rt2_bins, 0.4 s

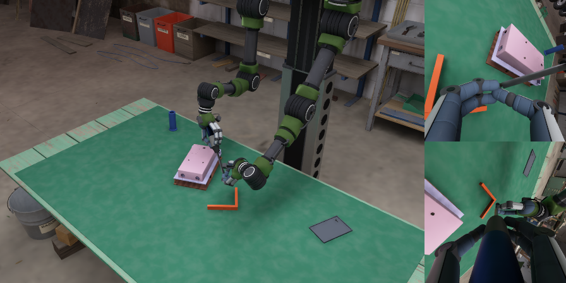R 514 -79 217, 30 68 -67, -13 72 68, 26, tips 0 -21 144, 12 22 146, -12 21 146. L 560 27 115, 0 -71 -71, -68 -51 52, 0, tips 0 3 128, 12 -3 131, -12 -3 130. Base. Camera 1633 961 1231, -61 -57 -55, -68 73 -1

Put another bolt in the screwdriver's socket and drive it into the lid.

0 128 128 128 128 128 128 232 128 128 128 128 128 128 128 128 128 128 127 126 130 125 128 255 128 128 128 128 128 128 128 128 128 128 128 128
